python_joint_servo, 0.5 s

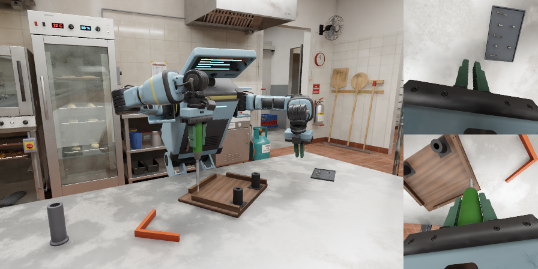R joints 129 46 -84 88 96 -103 25, 563 -287 231, 0 0 -100, 32 -95 0, 34. L joints 119 38 -92 94 85 -103 -10, 531 254 107, -10 26 -96, 91 42 2, 11. Torso joints 355. Base. Camera 1323 -665 421, -87 45 -19, 46 89 -1
right.servo_j([2.259, 0.798, -1.458, 1.534, 1.669, -1.792, 0.428])
right.gripper.move(0.034)
left.servo_j([2.085, 0.670, -1.599, 1.633, 1.483, -1.805, -0.172])
left.gripper.move(0.011)
torso.move(0.355)
base.move(0.000, 0.000, 0.000)

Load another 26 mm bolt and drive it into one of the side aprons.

right.servo_j([2.258, 0.798, -1.459, 1.534, 1.669, -1.791, 0.428])
right.gripper.move(0.024)
left.servo_j([2.035, 0.773, -1.541, 1.561, 1.540, -1.732, 0.195])
torso.move(0.356)
